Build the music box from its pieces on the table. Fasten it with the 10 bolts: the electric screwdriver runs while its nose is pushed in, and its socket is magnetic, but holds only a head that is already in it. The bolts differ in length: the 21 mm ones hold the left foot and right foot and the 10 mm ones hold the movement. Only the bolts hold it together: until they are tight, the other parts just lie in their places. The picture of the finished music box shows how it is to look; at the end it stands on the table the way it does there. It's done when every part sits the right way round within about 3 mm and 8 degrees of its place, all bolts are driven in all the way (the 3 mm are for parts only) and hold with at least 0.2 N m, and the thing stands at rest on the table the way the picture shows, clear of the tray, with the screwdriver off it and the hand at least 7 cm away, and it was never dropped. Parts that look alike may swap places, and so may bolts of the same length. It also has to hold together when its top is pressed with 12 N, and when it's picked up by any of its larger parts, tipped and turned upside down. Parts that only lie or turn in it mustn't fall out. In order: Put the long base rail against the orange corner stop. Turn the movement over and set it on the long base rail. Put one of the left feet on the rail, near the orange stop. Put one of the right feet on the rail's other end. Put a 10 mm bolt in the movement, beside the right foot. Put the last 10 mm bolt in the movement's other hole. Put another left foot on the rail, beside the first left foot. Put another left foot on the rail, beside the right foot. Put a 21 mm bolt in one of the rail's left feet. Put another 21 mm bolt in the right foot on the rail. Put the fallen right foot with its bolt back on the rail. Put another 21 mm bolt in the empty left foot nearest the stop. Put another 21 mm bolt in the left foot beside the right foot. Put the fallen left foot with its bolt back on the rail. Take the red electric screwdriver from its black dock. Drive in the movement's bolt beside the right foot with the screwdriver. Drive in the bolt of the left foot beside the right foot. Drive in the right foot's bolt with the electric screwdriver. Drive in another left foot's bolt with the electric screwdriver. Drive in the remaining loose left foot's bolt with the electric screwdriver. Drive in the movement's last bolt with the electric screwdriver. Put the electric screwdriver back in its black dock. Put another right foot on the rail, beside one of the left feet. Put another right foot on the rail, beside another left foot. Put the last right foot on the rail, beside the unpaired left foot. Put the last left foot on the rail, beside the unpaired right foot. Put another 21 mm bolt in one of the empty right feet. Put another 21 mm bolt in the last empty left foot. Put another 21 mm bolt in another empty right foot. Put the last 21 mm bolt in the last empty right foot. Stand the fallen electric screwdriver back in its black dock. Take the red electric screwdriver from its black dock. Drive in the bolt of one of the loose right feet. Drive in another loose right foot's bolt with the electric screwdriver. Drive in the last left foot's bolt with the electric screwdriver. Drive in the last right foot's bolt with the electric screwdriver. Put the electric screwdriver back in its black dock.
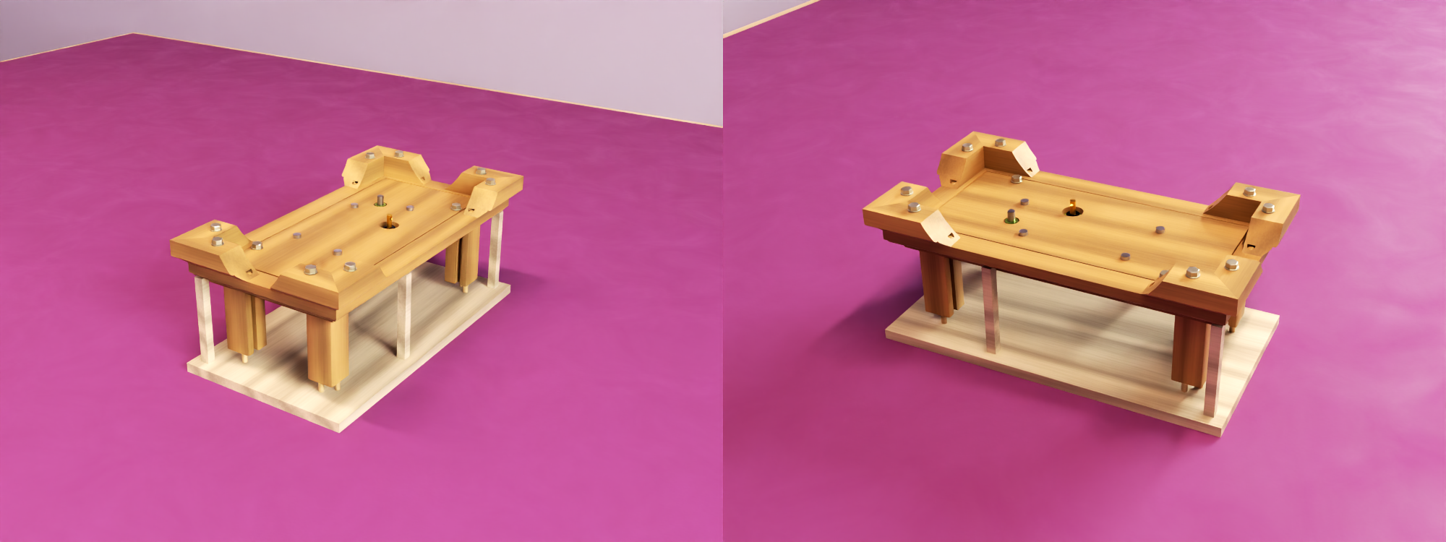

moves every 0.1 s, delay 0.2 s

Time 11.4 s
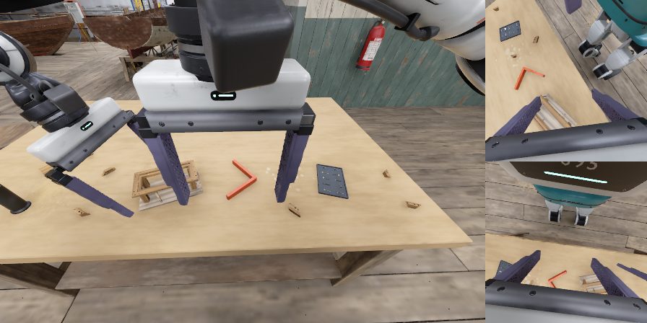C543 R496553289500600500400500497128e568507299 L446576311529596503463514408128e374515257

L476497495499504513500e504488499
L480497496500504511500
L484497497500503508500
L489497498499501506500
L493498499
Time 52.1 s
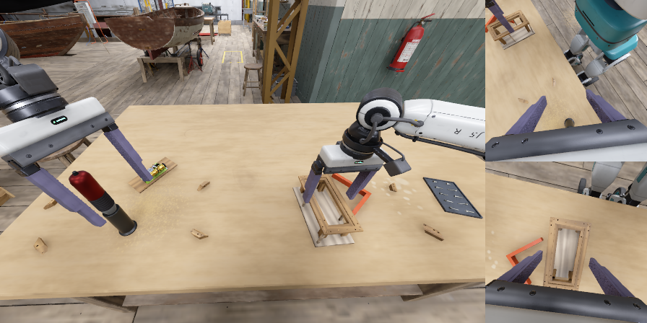C543 R558597316500600500400500493118e617530269 L440571300532593484469494405100e371513255

R485477474499503500500 L487517531500483507500
R486481474499503500500 L487517531500483507500
R489486479 L487517532500483507500
R492491486499501500500 L488517532500483507500
R496496493499501500500 L488518532501483507500
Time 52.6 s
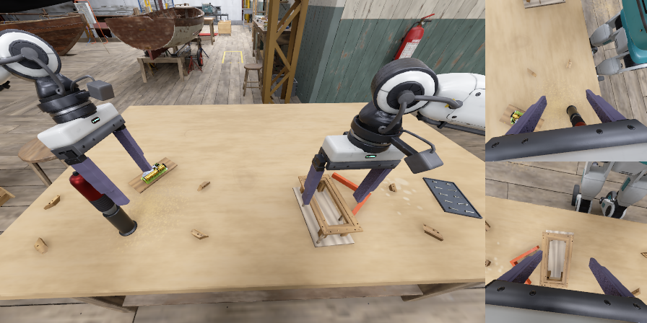C543 R550585304500600500400500499118e617525269 L433581317522597490502490401100e376511263

R499499498 L487517531501483507500e514497516
L487517531502483506500
L488517532502482506500
L488517532502482506500
L488517531502483505500
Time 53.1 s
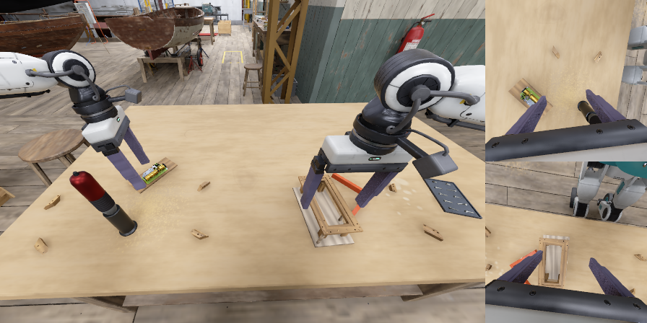C543 R550585306500600500400500498118e618527274 L428593338513599497537493407100e386514275

L487517531503483505500
L487517531503483505500e513514516
L488517531504483505500
L488518530504483505500
L490518525504485504500
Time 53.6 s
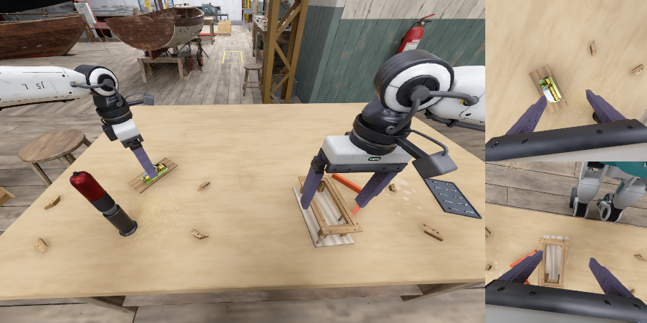C543 R550585306500600500400500498118e618527274 L421602355503600503565500424100e395520285

L492518520503489503500
L495515513502494502500
L498511506501497501500
L500506501
L500502500
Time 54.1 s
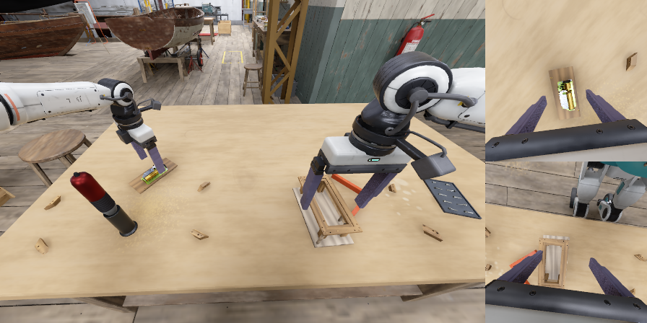C543 R550586306500600500400500498118e618527274 L417612366496600507580507440100e402526291

hold
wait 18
L500500500500500500497
L499502501500500500507
L498505502
L498510502501501500500
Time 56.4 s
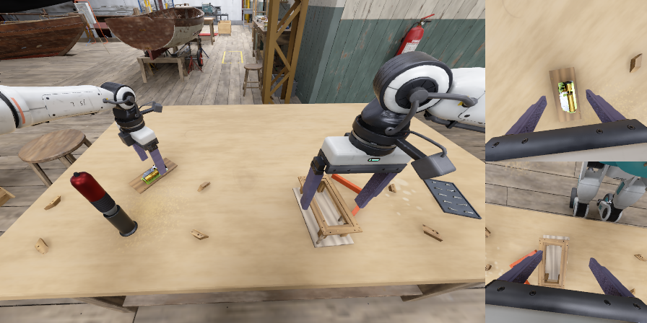C543 R550586306500600500400500498118e618527274 L417613366496600507580508440100e402527291

L498513502
L499515501
L500515501
L500513500
L499509500
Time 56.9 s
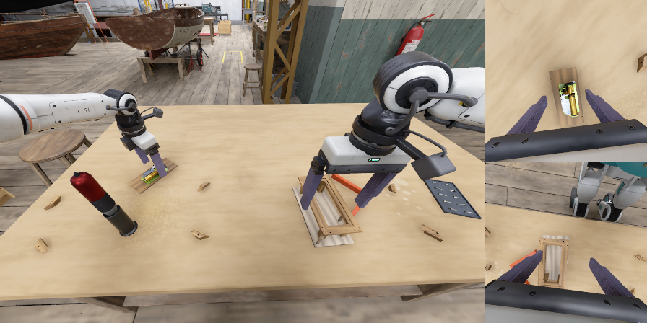C543 R550586306500600500400500498118e618527274 L416619366496600508579508440097e402531291

L499506500
L500504500
hold
hold
L500500500500500500469
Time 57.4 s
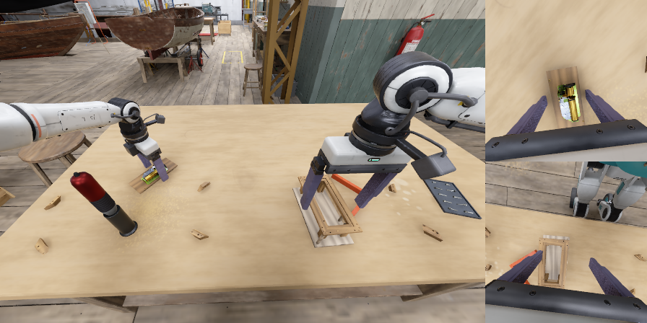C543 R550586306500600500400500498118e618527274 L416623366496600508579508440097e402532292

hold
hold
hold
hold
hold
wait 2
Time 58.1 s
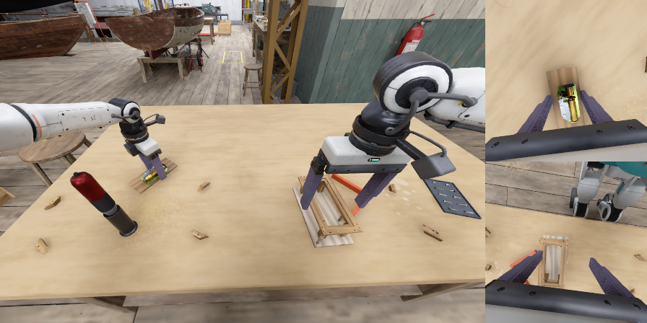C543 R550586306500600500400500498118e618527274 L416623366496600508579508440073e402532292

hold
L500500500500500500504
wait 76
R499500500500500500472
R497499501500501501500 L500498500
R493497503500503504500 L500494500
R486495506499505507500 L501487500
R481493509498507510500 L502481499500501499500
R476492512497509512500 L505480498501504496500
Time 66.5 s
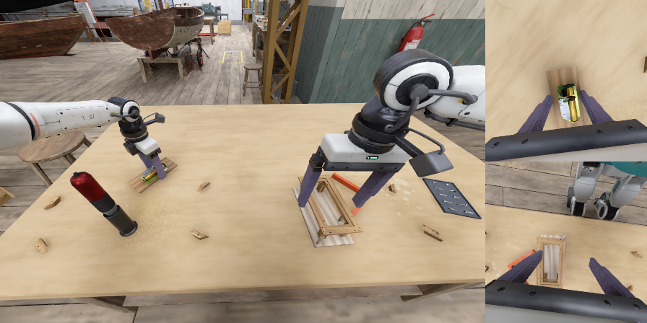C543 R547585307495600499400495503097e618527275 L416620366496600508579508440073e402531291

R473490513497510514500 L508481496501506492500
R472490513497510514500e497500503 L511483494501508489500
R473490514497510514500 L514483494502510487500
R473489514496511514500 L515483493503511487500
R473489513495510514500 L515483493503511487500
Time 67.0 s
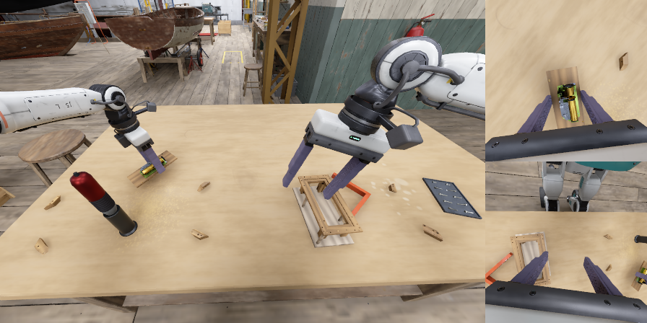C543 R533580314470595497407471522090e616528277 L421610364513599510572498430073e394528286

R473488514494510514500 L515483493504511486500
R473489514494509513500 L515483492504511486500
R473489513494509513500 L515482492505510486500e487502488
R474489513493509514500e495506505 L515482493506510486500
R475488514493509514500 L515481493506510487500
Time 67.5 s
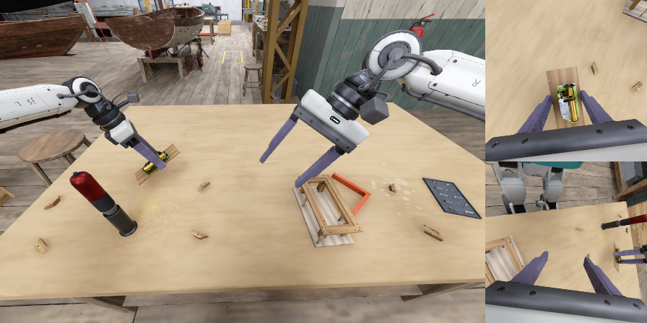C543 R518573322446584494422453542090e613532281 L429601360540591513554488416073e386529279

R474487514493508514500 L515481493506510487500
R474488513492508514500 L515482492507509486500
R474488514491508513500 L514482492508509486500
R474487513491507513500 L513481492508509487500
R474488513491507513500 L514481492508508487500
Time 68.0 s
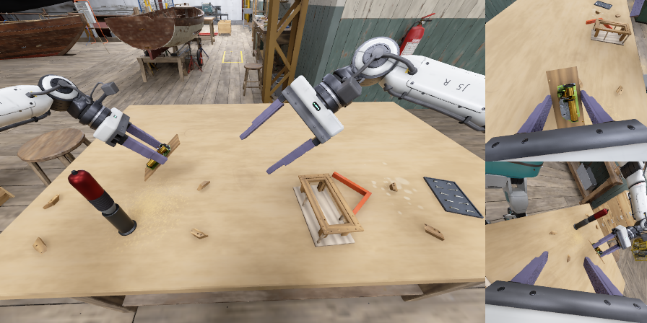C543 R503564325426566493445444561090e607533279 L436588353564576514533489406073e378530271

R475487514490506514500 L515481492508508486500
R475487514490506514500 L514481492509508486500
R475487514490505513500 L513481493510507487500
R475487513489505513500 L513480493510506487500
R475487513489505513500 L513480493510506486500
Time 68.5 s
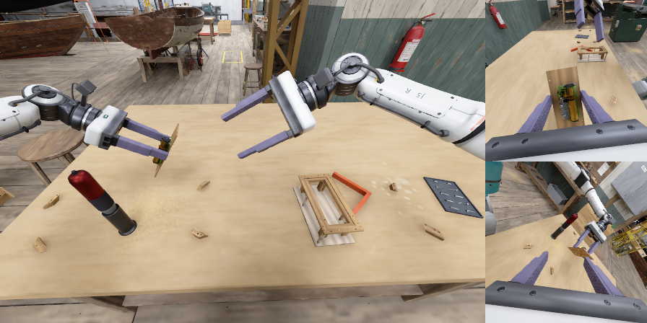C543 R490557333411544492466446577090e600540285 L444578348583554513517499401073e374536266

R476488513490504512500 L513481493510506486500
R476490510492503511500e483510507 L512481492511505487500
R477494507494502508500 L512480491511505487500
R479498503496501505500 L512479491511504486500
R481503501 L512481492511504486500
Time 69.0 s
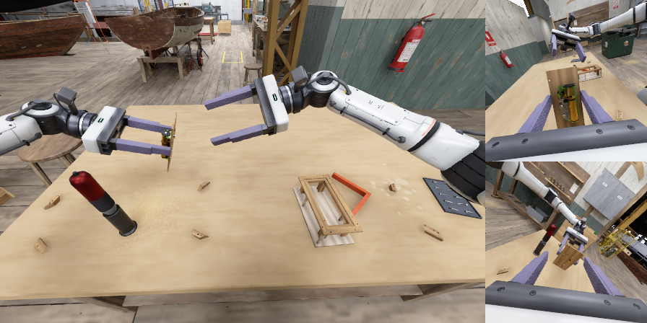C543 R476552339403523492482454587090e591547289 L451568344595529512508515402073e372542263

R485502499 L512480493511503486500
R490502499 L512479492511502487500
R495501499 L512479491511502487500
L511480491512502486500
L510481492511501486500
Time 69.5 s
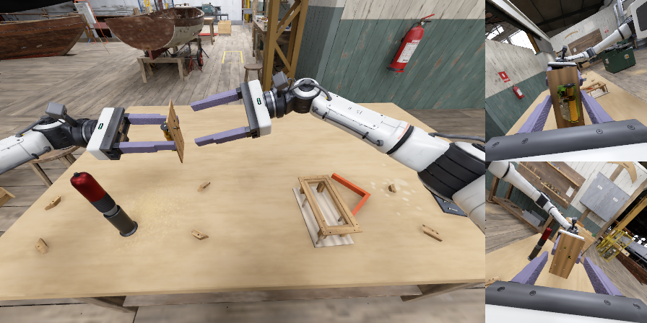C543 R470556343403521491482456588090e588551296 L458560343599501512511533406073e373551263

L509482493510500488500
L507486495507500491500
L505491496505500494500
L502496497503500496500
hold
